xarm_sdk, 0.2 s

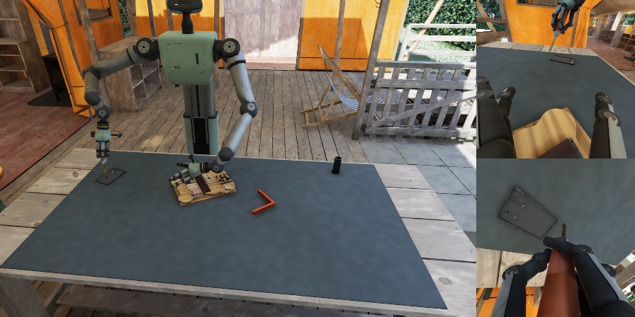R 479 -412 165, 29 -9 -95, 87 45 22, 24, tips 0 -12 143, 23 -9 142, 0 30 147, -23 -2 145. L 492 -22 93, 0 -98 -21, -100 0 0, 126, tips 0 76 145, 23 -102 130, 0 -74 147, -23 -102 129. Base. Camera 1806 438 987, -85 -8 -52, -9 100 0
right.set_servo_cartesian([479.3, -412.3, 164.7, 167.1, 11.9, 114.7])
right.set_gripper_position(164)
right.move_thumb(0.0, -11.5, 142.5)
right.move_index(23.0, -9.4, 142.1)
right.move_middle(0.0, 30.4, 146.9)
right.move_ring(-23.0, -1.6, 144.9)
left.set_servo_cartesian([491.7, -22.1, 92.5, 179.9, -77.8, -90.1])
left.set_gripper_position(850)
left.move_thumb(0.0, 76.1, 145.4)
left.move_index(23.0, -101.9, 129.9)
left.move_middle(0.0, -73.8, 146.8)
left.move_ring(-23.0, -102.5, 129.0)
base.move(0.0, 0.0, 0.0)

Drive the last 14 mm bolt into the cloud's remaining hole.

right.set_servo_cartesian([493.5, -413.4, 177.5, 176.8, 10.3, 131.9])
right.set_gripper_position(62)
right.move_thumb(0.0, 10.5, 130.3)
right.move_index(23.0, -10.4, 142.0)
right.move_middle(0.0, -2.8, 134.5)
right.move_ring(-23.0, -5.1, 143.4)
left.set_servo_cartesian([491.6, -22.2, 92.8, 180.1, -77.9, -90.3])
left.move_index(23.0, -103.3, 128.3)
